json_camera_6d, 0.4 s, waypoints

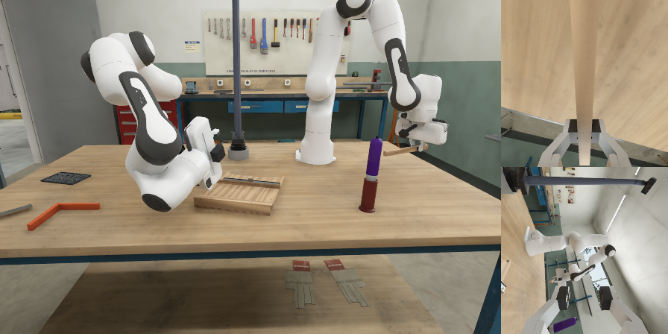R -99 -80 875, 44 -59 68, -16 -79 -59, 35. L 680 -80 1197, 0 94 33, -42 -30 86, 13. Camera 1186, 0 -94 -33
{"right": {"position": [-0.099, -0.080, 0.875], "rotation": [-0.887, -0.150, 0.438, -0.155, -0.795, -0.587], "gripper": 0.035}, "left": {"position": [0.680, -0.080, 1.197], "rotation": [-0.907, 0.138, -0.397, -0.421, -0.299, 0.857], "gripper": 0.013}}

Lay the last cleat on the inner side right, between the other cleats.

{"right": {"position": [-0.021, -0.068, 0.908], "rotation": [-0.886, -0.154, 0.437, -0.001, -0.942, -0.334], "gripper": 0.035}, "left": {"position": [0.595, -0.150, 1.077], "rotation": [-0.964, 0.063, -0.258, -0.265, -0.307, 0.914], "gripper": 0.000}}
